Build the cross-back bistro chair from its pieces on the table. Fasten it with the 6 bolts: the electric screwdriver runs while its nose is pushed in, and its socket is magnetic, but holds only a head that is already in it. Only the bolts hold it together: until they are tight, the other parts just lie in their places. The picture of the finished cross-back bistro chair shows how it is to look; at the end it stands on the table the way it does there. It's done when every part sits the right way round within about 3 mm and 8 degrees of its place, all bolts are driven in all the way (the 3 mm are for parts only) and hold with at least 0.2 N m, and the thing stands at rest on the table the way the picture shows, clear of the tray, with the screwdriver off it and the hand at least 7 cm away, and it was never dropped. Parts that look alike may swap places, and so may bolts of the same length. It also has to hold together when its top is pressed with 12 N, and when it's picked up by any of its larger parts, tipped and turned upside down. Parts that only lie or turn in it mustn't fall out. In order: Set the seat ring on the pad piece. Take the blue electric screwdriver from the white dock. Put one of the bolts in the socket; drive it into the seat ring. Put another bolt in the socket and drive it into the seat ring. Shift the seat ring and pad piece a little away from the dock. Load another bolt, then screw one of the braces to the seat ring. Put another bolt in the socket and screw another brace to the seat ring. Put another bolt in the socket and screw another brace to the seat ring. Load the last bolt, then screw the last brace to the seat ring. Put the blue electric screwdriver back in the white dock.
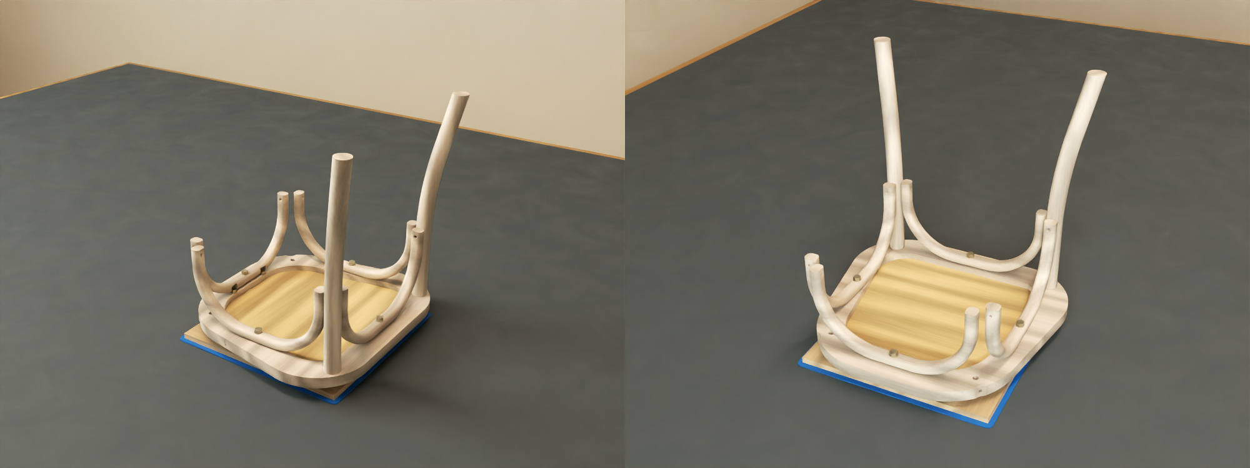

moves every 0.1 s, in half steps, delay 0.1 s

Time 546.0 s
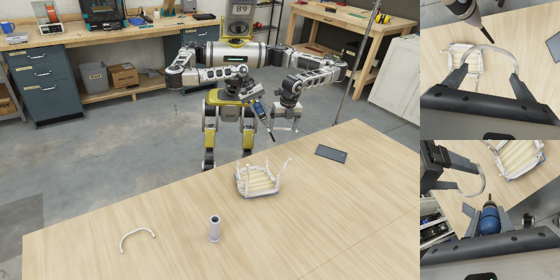C537 R564663520548582469413550496035e467620520 L584668497499600500599501512092e641616540

R488498496499504498500 L483500494500504500500 B500500550
R485498495499504498500 L481500490500506500500 B500500544
R485498495500504500500 L481500490500506500500 B500500539
R485498493500506500500 L481500490500504500500 B500500533
R485498493500506500500 L481500488500504500500 B500500526
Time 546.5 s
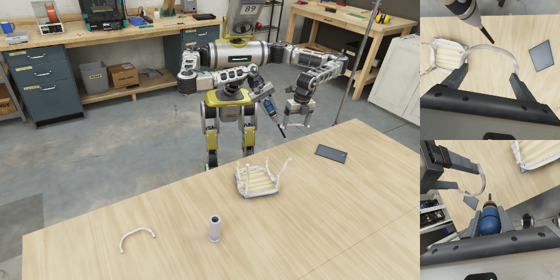C537 R576663526552582477415550484035e480620509 L599669505499600500597501525092e649616557

R482498492500506500500 L478500487499506498500 B500500519
R482498492500506500500 L478498487499508498500 B500500513
R482498492500506500500 L480498486500506500500
R484498491499506498500 L480500486500506500500
R486498492499504498500 L481500490
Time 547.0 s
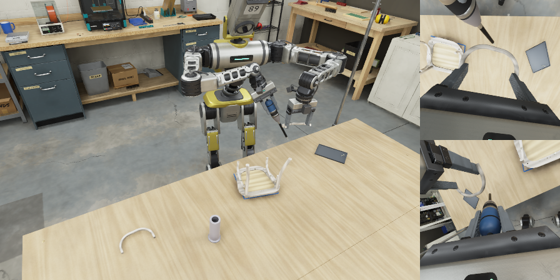C537 R576663526552582477415550483035e483620506 L600668506500600500596500527092e648616559

R490498495500502500500 L489500493500502500500
L495500498
hold
hold
hold
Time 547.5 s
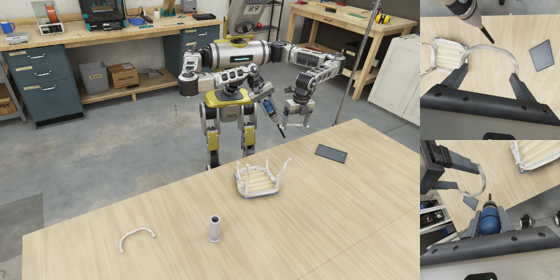C537 R574663525552582476415550485035e481621506 L597669504500600500597500524092e646616557

hold
hold
hold
hold
hold
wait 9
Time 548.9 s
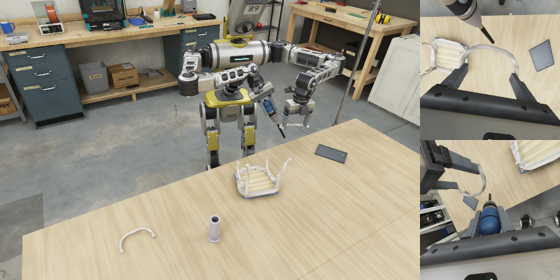C537 R574663525552582476415550485035e481621506 L597669504500600500597500524092e646616557

hold
R499490496
R496482489
R487478464504502505500
R477482438509504514500
R471486421515508522500
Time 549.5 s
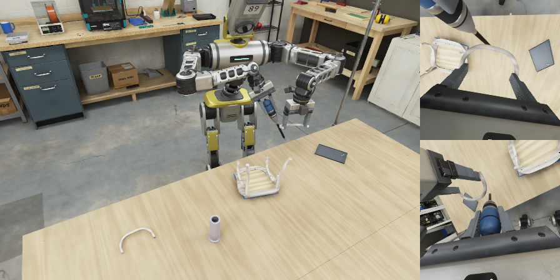C537 R573659520549584478413547487035e479619506 L597669504500600500597500524092e646616557

R467490416519510527500
R466490414520512531500
R462488414521512535500
R463484416519512535500
R463484416519512534500
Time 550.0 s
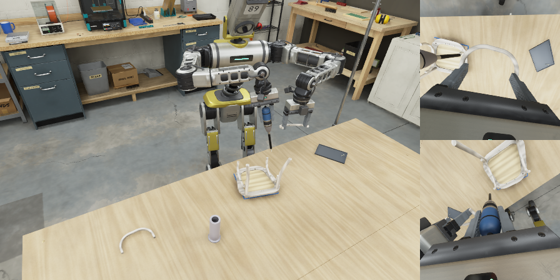C537 R563657496520598491402521503035e480614506 L597669504500600500597500524092e646616557

R467486416515510529500
R472486417510508522500
R478490435504504511500
R487496460500502504500 L498500501
R493500481 L490506502
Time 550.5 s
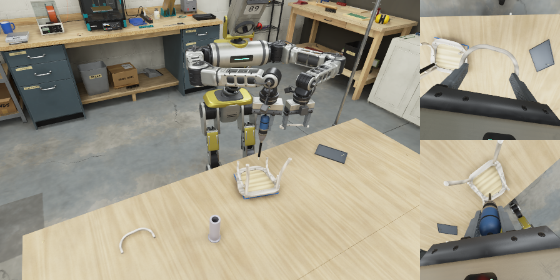C537 R556654477500600502401500510035e492610507 L597669504500600500597500524092e646616557

L477514500
R499498498 L454528496489500498500
L432542489472500493500
L424550483455500489500
L422546480445502488500
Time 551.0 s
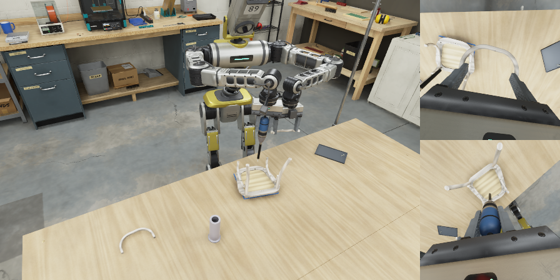C537 R556654475500600501401500511035e492610507 L586676502504599486597500524092e642619553

L427542482440502488500
L432538484438502487500
L433536486438502487500
L433534486438500489500
L431536487440500488500
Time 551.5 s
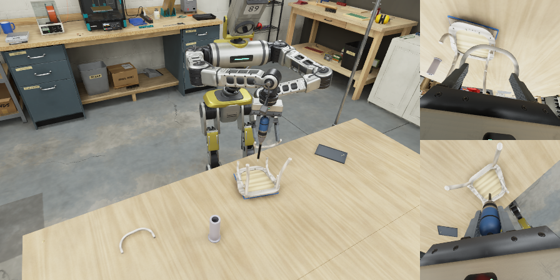C537 R556654475500600501401500511035e492610507 L567687497515576437597500523091e630627544

L427540486442502487500
L436548489453502489500
L457554492470500494500
L480546497486500497500
L496530500
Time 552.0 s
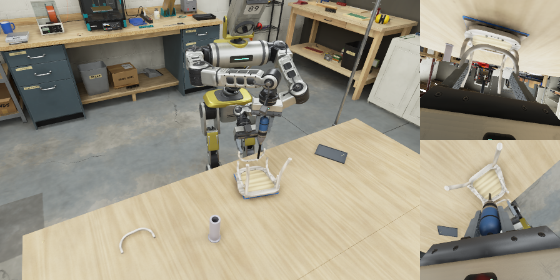C537 R556654475500600501401500511035e492610507 L551700494520543412597500523090e606644538

L500514500
hold
hold
hold
hold
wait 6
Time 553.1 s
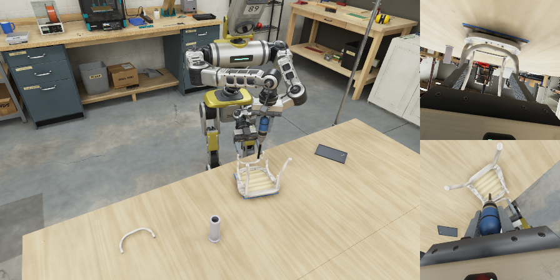C537 R556654475500600501401500511035e492610507 L551703494520543412597500522090e604646539

hold
hold
hold
L500500500
hold
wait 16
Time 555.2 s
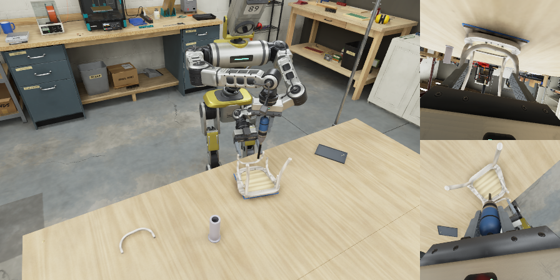C537 R556654475500600501401500511035e492610507 L551703494520543412597500522090e604646539

hold
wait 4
L501500497498498501500
L503502490497496503500
L505504483497494503500
L507506478497494503500
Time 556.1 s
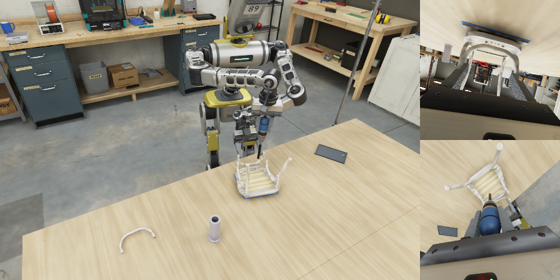C537 R556654475500600501401500511035e492610507 L552703493522542412597501524090e604647539

L505508479497494503500e493500498
Re500492500 L501508487
L498506494
L497506499
L498506501
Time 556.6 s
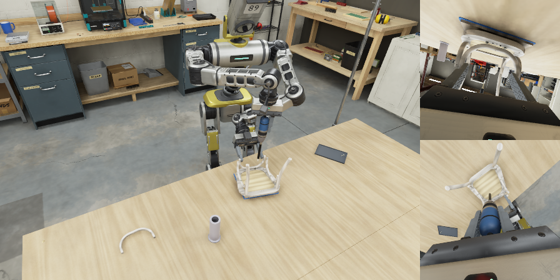C537 R556654475500600501401500511035e492609507 L552705489524541412596503528090e602647539

R500498500 L502504499
L502504499
L503502501
L501502502
L499502503
L496504501
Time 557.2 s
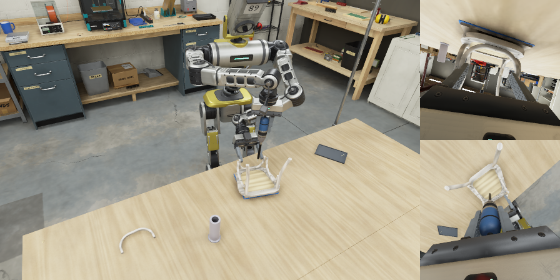C537 R556654475500600501401500511035e492609507 L552706489524541412596504527090e602648539

L497504499
L499502498
hold
hold
L500504500
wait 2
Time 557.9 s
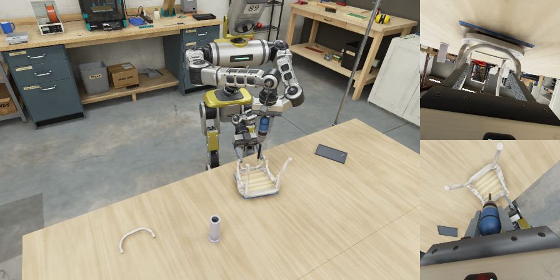C537 R556654475500600501401500511035e492609507 L552706489524541412596503528090e601648540

hold
hold
hold
hold
hold
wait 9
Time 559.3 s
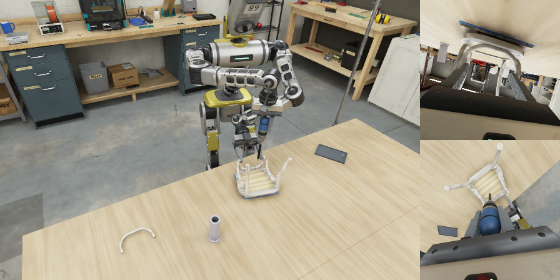C537 R556654475500600501401500511035e492609507 L552706489524540412596503528090e601648540

hold
hold
hold
hold
hold
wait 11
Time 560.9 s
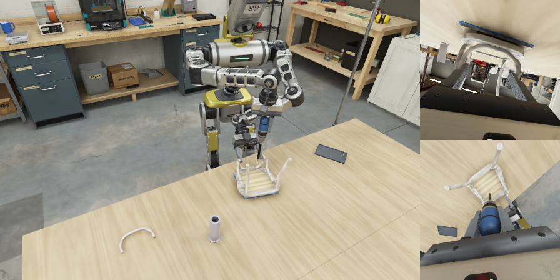C537 R556654475500600501401500511035e492609507 L552706489524540412596503528090e601648540

R498506507
R497518514500504500500
R490538531500518500500
R486556550500534500500
R484568555502542499500
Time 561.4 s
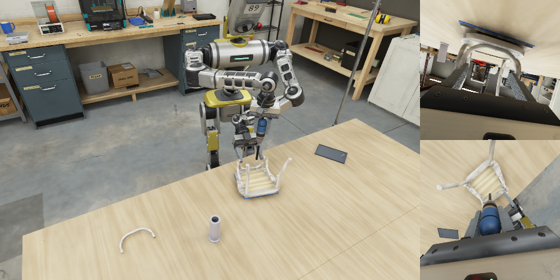C537 R554660480500600500402500520035e489611507 L552706489524540412596503528090e601648540

R487572545502542499500e468530499
R493556526502530499500
R499532509
R502512499500502500500
R500506500
